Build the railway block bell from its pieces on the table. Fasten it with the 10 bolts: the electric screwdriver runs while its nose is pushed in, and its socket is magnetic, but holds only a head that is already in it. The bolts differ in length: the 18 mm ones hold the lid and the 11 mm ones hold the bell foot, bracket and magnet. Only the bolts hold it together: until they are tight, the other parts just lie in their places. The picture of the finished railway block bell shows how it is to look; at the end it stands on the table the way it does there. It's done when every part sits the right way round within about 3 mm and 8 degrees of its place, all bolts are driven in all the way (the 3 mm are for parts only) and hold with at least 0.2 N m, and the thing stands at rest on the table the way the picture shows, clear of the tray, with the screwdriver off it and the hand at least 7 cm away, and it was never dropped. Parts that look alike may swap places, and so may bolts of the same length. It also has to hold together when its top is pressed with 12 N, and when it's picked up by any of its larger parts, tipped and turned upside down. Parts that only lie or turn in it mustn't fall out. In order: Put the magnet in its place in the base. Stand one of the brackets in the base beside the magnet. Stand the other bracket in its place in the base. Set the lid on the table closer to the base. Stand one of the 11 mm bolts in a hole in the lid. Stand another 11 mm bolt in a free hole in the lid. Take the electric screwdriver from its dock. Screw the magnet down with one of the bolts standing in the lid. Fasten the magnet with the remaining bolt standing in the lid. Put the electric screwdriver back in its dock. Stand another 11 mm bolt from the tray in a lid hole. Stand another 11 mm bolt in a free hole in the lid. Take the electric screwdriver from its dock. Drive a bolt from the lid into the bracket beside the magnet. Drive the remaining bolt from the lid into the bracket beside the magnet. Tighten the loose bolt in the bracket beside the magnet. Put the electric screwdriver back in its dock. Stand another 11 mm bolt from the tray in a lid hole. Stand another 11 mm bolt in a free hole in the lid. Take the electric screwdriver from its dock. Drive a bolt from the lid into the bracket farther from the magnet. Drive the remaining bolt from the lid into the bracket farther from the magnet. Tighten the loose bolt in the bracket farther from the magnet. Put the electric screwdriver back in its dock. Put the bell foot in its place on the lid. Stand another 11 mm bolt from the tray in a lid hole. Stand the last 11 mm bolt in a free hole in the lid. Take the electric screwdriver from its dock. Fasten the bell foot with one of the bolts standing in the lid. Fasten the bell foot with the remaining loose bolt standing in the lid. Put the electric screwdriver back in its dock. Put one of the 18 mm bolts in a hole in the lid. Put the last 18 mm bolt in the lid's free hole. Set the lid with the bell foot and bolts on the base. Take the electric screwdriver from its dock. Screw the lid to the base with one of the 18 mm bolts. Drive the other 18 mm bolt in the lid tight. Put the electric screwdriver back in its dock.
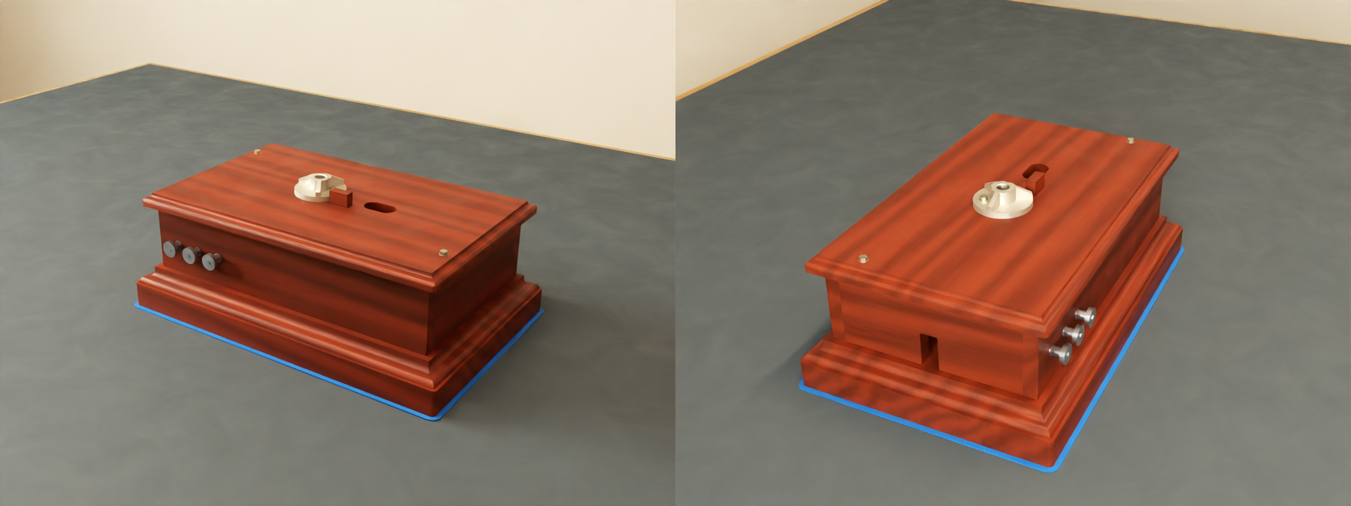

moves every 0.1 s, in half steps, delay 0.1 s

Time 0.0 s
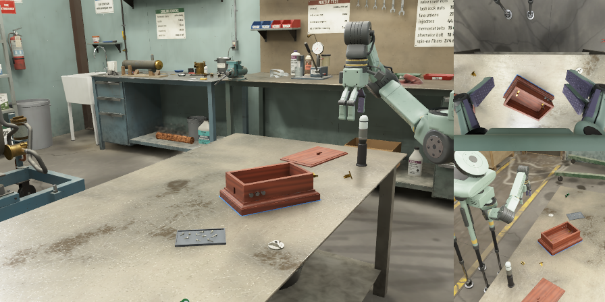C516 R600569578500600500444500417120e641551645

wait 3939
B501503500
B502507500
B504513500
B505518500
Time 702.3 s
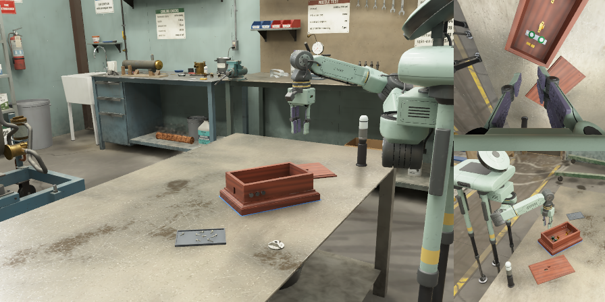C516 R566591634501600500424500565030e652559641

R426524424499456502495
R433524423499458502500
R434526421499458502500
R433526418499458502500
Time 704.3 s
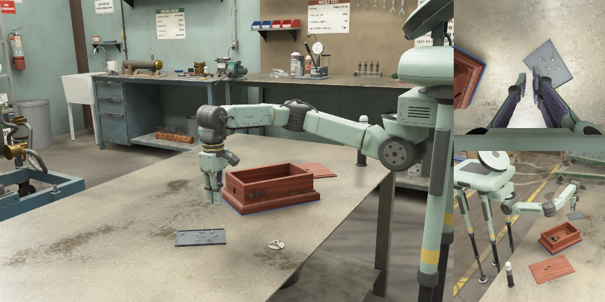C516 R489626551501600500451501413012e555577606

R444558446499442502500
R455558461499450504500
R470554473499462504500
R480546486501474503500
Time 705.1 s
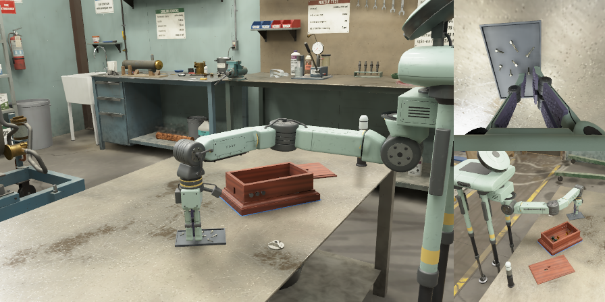C516 R476644538500600500498500400012e548586593

hold
hold
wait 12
R500502500
R500508500
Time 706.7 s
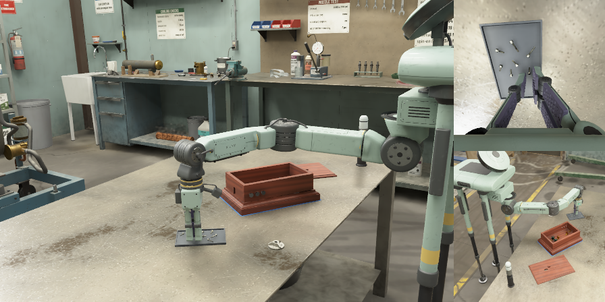C516 R476644539500600500498500400012e548586594

R500510500501502503500
R500510500
R500506500
R500504500
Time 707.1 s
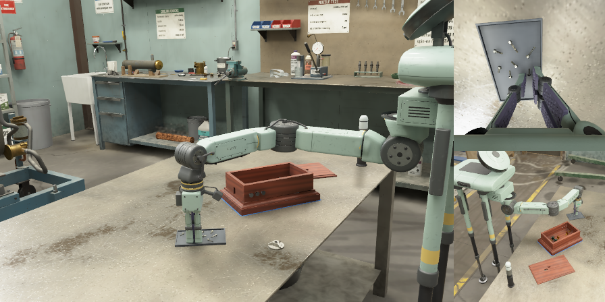C516 R476646539499600501497501400012e548587594

hold
R500502500500500500488
hold
hold
hold
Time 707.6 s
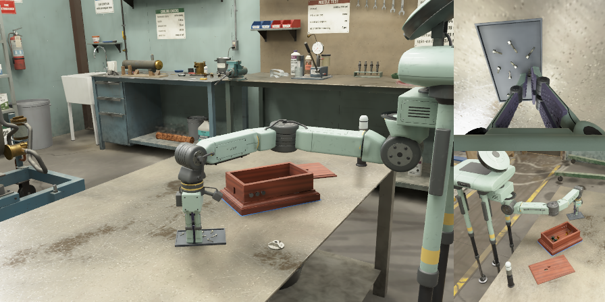C516 R476647538499600501497500400007e548587594

hold
hold
hold
hold
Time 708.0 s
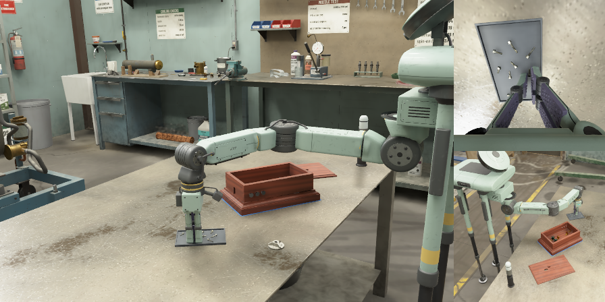C516 R476647539499600501497501400006e548587594

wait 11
R500498500
R500492500
R500476500
R499460502
R502448507500510500500
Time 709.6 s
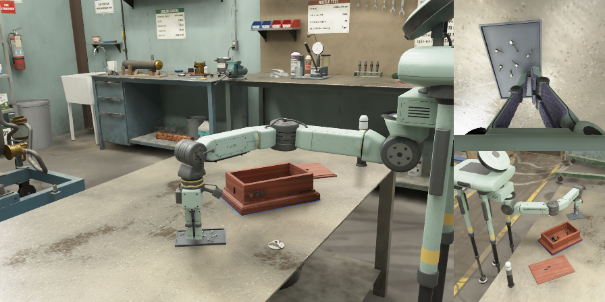C516 R476643539499600501497500400006e548586594

R506442517500526500500
R514446535500544500500
R521458555498562499500
R528472573499574497500
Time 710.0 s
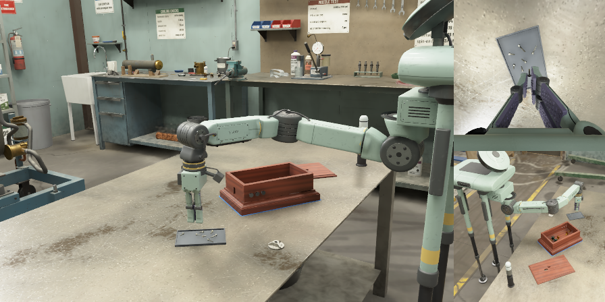C516 R479631546498600501466500406006e552579600

R529478586499580497500
R533480597499582497500
R538482602499580497500
R536482600501574498500
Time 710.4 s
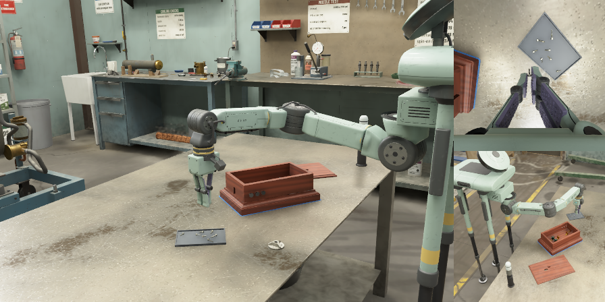C516 R485627563499600500423500436006e559576611

R538482602501574498500
R536484600500572500500
R534484601500574500500
R534484601501576498500
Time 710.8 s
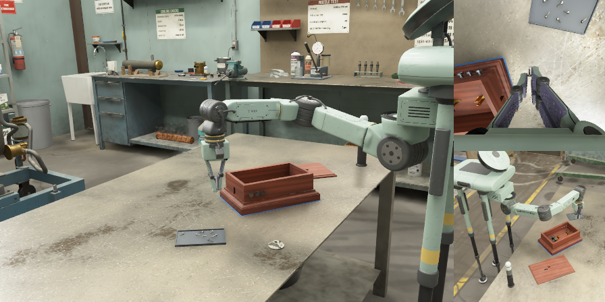C516 R493623585499600500401499486006e571573624

R534486601501574498500
R536488600501574498500
R537488598501576498500
R535488597501580498500
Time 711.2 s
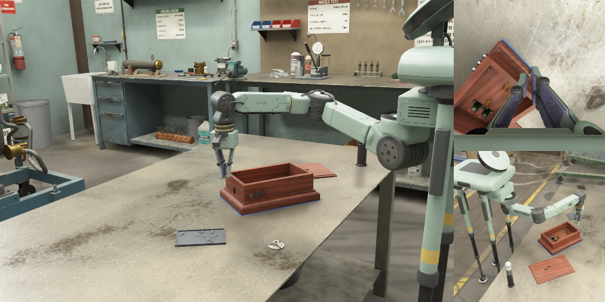C516 R500620607501600500409501541006e584570633

R532492594500584500500
R527498579500580500500
R521504557503566499500
R513510537503548499500
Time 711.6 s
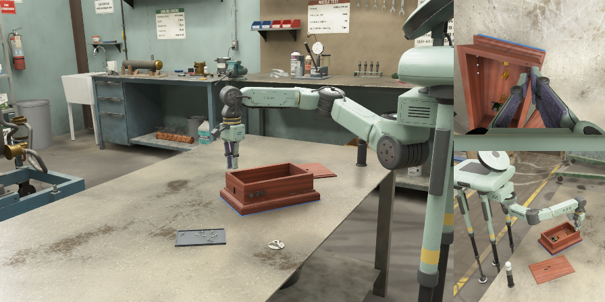C516 R507619626501600499448501585006e595568638

R507516520501528498500
R503514508500512500500
R501510503
hold
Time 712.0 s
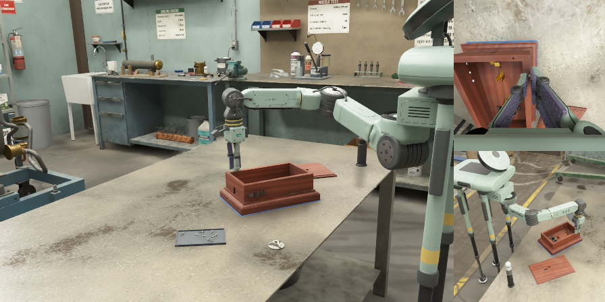C516 R508622630502600500465501594006e597568639

hold
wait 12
R500502500
hold
R500504500503498499500
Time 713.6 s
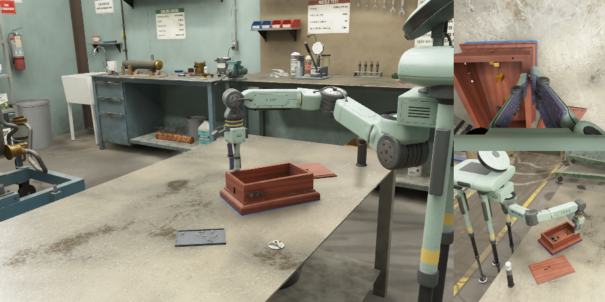C516 R508622630501600500464500593006e597568640

R501504498
R501504498500500500515
R500502500500500500508
hold
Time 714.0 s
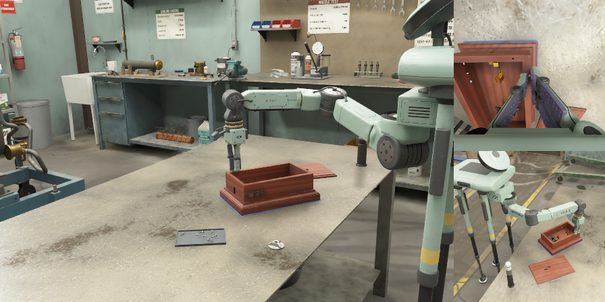C516 R508623630502600501464500593008e597568640

hold
R501500498499500502500
R499500497496498509500
R494498498491496518500
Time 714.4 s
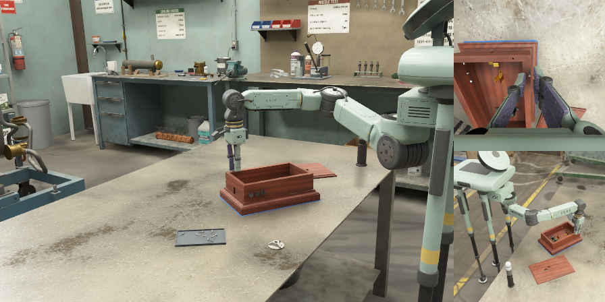C516 R508623629499600500463499593014e599569640

R490496498487496529500
R493498497484498537500
R498498499482500542500
R502498501481500544500
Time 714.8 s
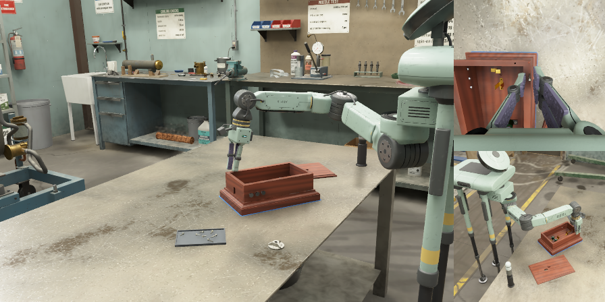C516 R507622629478597491461500592014e607573644

R504498501481500544500
R506500502481500544500
R506502502481500544500
R506502502481500544500
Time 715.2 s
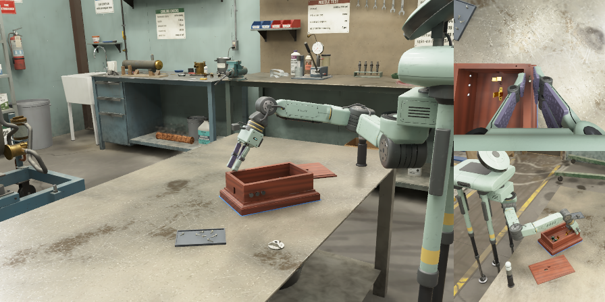C516 R508622629445580477461500592014e630592650

R506502502481500544500
R505504504483500545500
R505504504483500545500
R504504501484500537500
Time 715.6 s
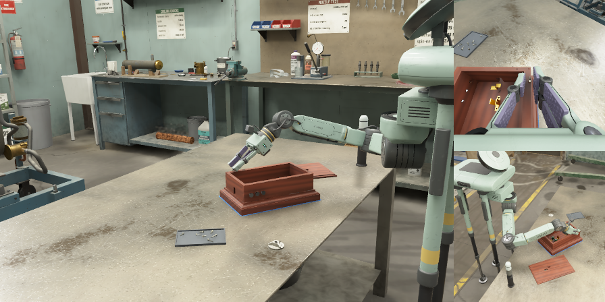C516 R509623630422554468461500592014e644615646

R504502501488500525500
R502502501494500517500
hold
hold
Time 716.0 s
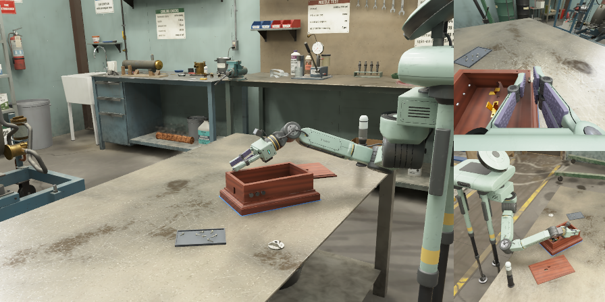C516 R510623630416541465462500592014e647625642

hold
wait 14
R497502501
R497504501
hold
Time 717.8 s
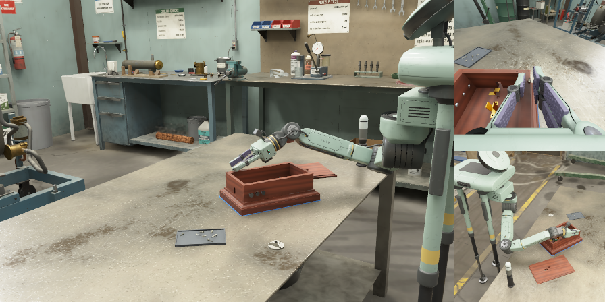C516 R509623630416541465461500592014e647626642

hold
R500502500500500500486
hold
hold
hold
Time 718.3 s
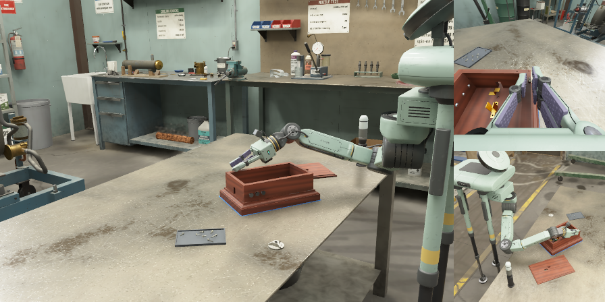C516 R509623630416540465461500592007e647626642

hold
hold
hold
hold
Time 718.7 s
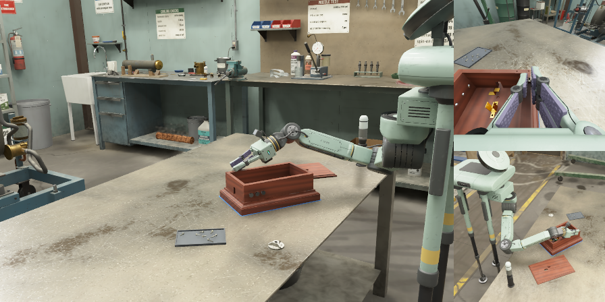C516 R509623630416541465461500592006e647626642

hold
hold
R500500500
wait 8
R500498500
R500496500
R501490503501500498500
R503486508501500496500
R510488523502502488500
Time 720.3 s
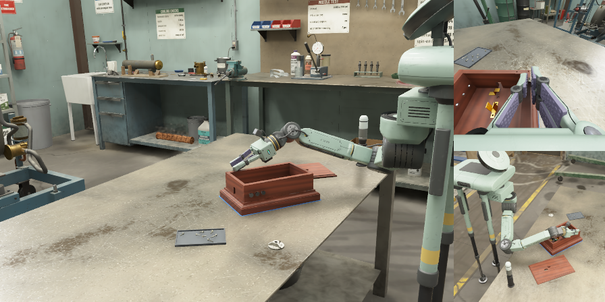C516 R509622630416541465461500592006e647625642

R516496541505502476500
R524506559507504464500
R532520577508504456500
R537528587511506450500
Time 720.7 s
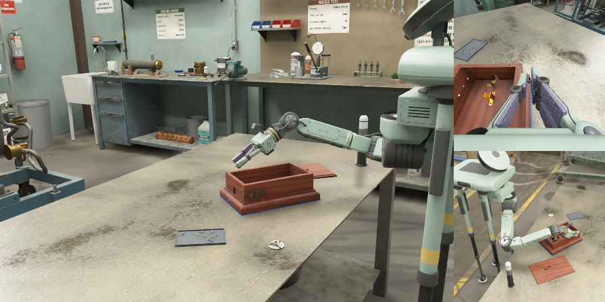C516 R513622639423556468463503593006e646614646

R539530594512508447500
R539530594514508447500
R540532597516508446500
R540532597516510446500
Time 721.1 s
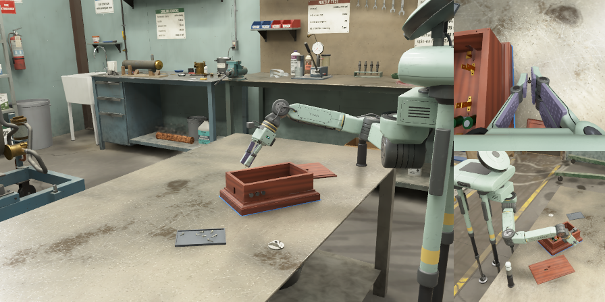C516 R521628658448582477470508595006e638595649

R540530597516510446500
R539530592518510447500
R539532592520510448500
R535530582519508456500
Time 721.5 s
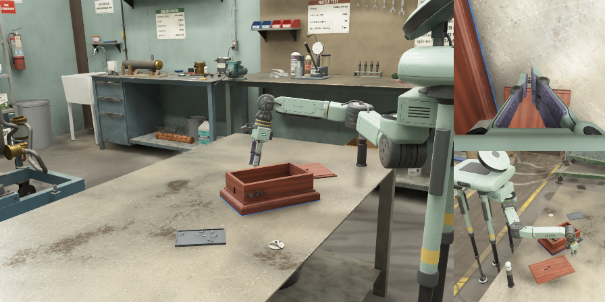C516 R530634679483598489479507598006e623583649

R528528567516506465500
R521526547512504475500
R511522526508502484500
R506518513
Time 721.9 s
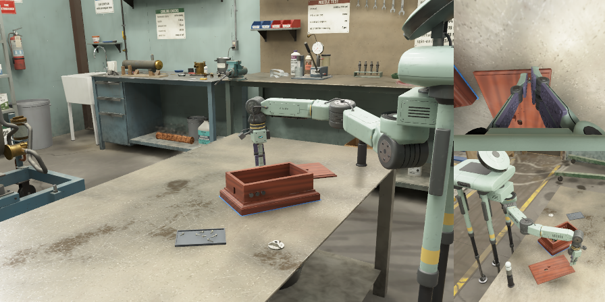C516 R536640693509600499486502599006e607581646

R500512504
hold
hold
R500502500
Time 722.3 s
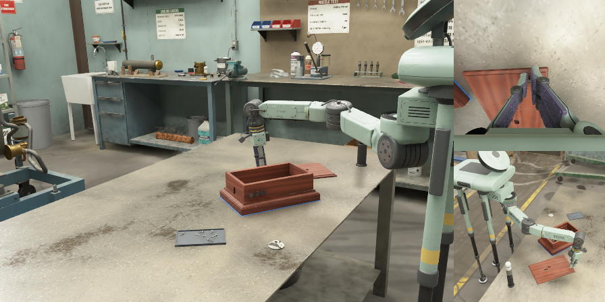C516 R536642695512599501486500599006e605582645

hold
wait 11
R500504500
R500510500
R500512500
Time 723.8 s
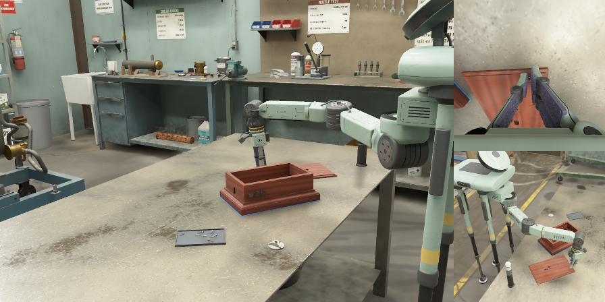C516 R536643695512599501486500599006e605582645

hold
hold
hold
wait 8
R500500500500500500514
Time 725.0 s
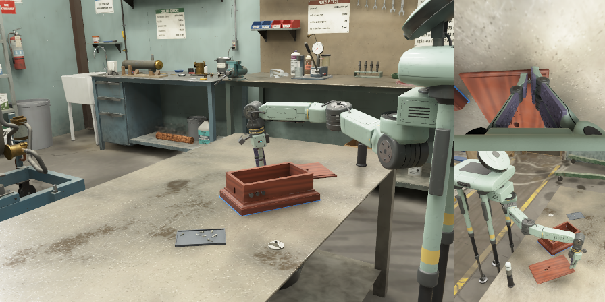C516 R536644695512599501486500599006e605582645

R500500500500500500506
hold
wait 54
R500498500
R500494500
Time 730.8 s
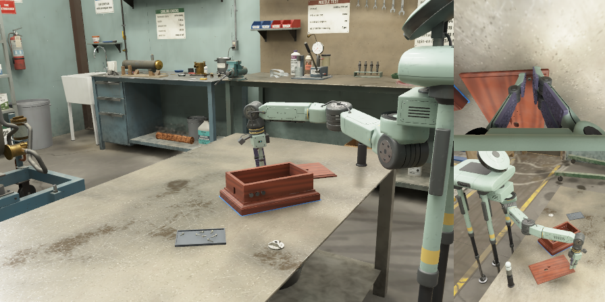C516 R536644695512599501486500599012e605582645

R499484497500496500500
R497474492500492500500
R493460480497482501500
R486444469496470500500
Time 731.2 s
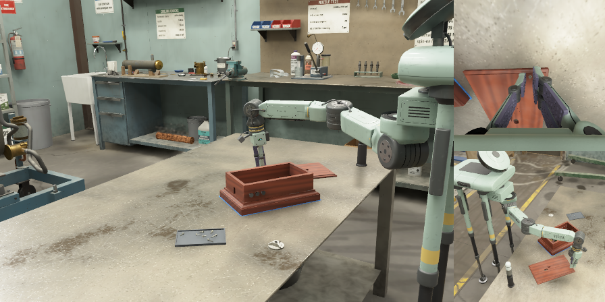C516 R536641694512599502483500599012e606581645

R481436454496460500500
R474436439495452502500
R469442426493448502500
R465450418494448500500
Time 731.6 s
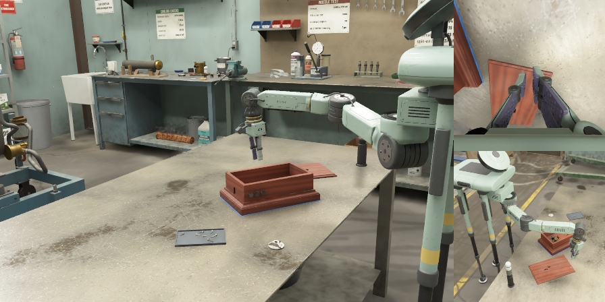C516 R532628684510599502456503590012e608574645

R462458410494448500500
R463462408493450502500
R463470406493450502500
R461474406496452500500
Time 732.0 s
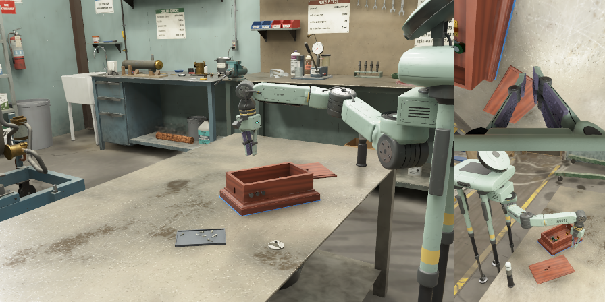C516 R524618666509600502425506566012e606569643

R461480408496454500500
R460484403496452500500
R460488403496454500500
R458488402495454502500
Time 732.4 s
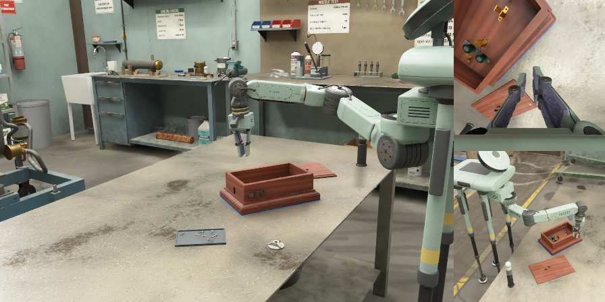C516 R516614645508600502406507535012e601567641

R458492404495454502500
R458494402496454500500
R457500400496454500500
R456504402497452503500
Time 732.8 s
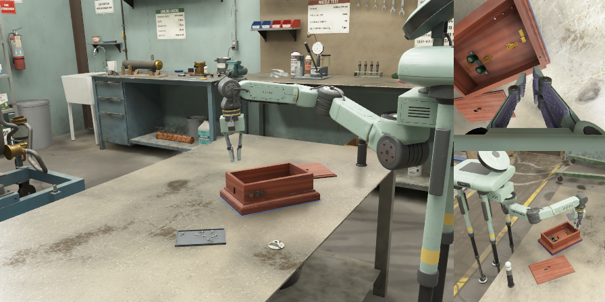C516 R507612624506600501400506501012e591566636

R460508405497454503500
R460508403497454501500
R459508401497454501500
R458512402497454501500
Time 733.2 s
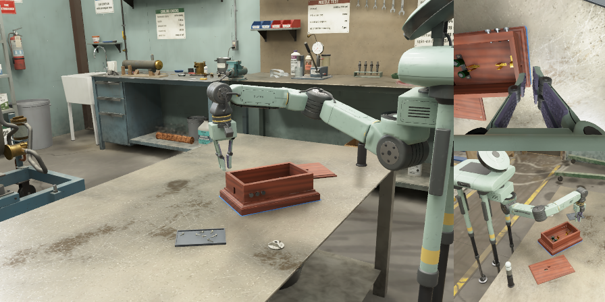C516 R498613603505600501406505466012e580568630

R459516407497454503500
R462520410497454503500
R461526408497452503500
R460530405497450501500
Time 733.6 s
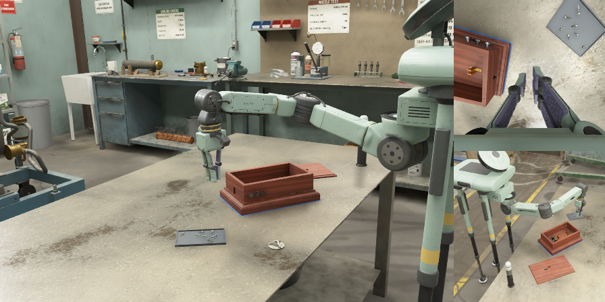C516 R489616582503600501424503435012e568570620

R460538405499448502500
R462544410499446504500
R466552421499446504500
R472560429499448504500
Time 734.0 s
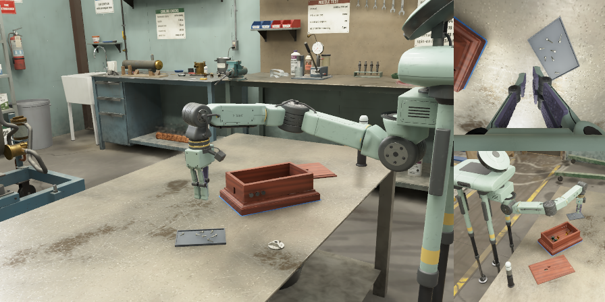C516 R481624562502600501454502411012e556575607

R477566444499454504500
R484568459499462504500
R488558476499474502500
R494542487499486502500
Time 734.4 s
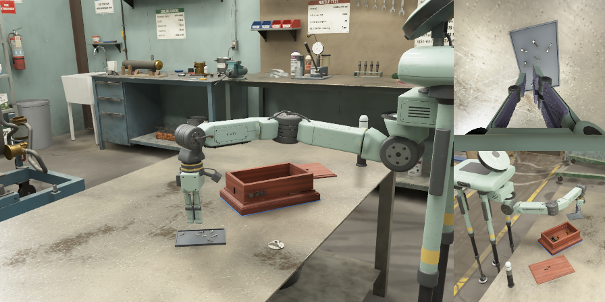C516 R476638549500600500487501401012e551583599

R498526495
R500512500
hold
R500502500
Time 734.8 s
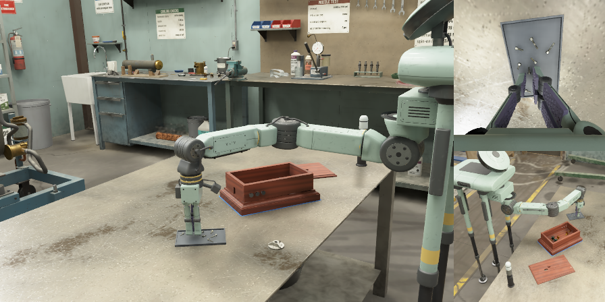C516 R475644548500600500494500400012e550586598

hold
R500500500
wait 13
R500502500
R500506500
R500510500502498501500
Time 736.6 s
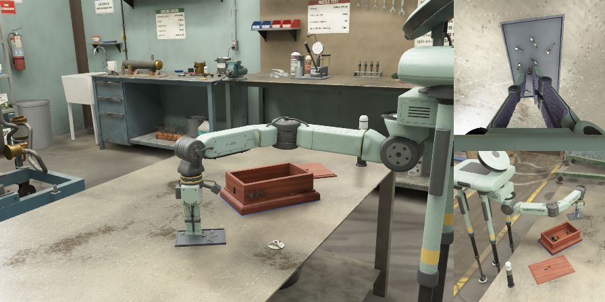C516 R475645548500600500493500400012e550586598

R500512500501498503500
R500510500
hold
hold
